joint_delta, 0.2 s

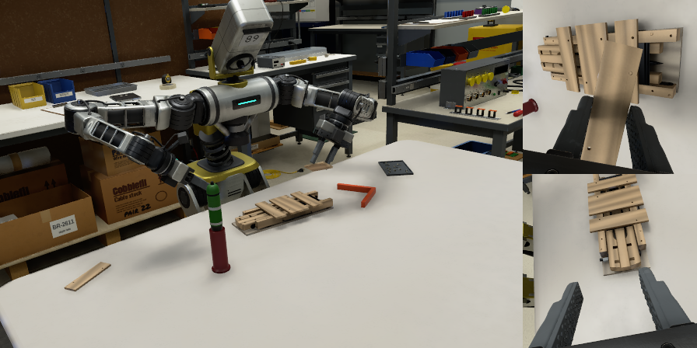R joints 62 105 -71 117 -36 69 -86, 300 -314 925, 9 76 -64, 99 -12 0, 56. L joints 69 40 -62 109 99 -81 38, 395 49 913, -11 -54 -84, 43 73 -53, 34. Torso joints 323. Base. Camera 1396 -961 1398, -74 58 -34, 63 77 -7

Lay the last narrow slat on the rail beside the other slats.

R512534476460448545406500 L526470462485477452566466 T499 B500500500
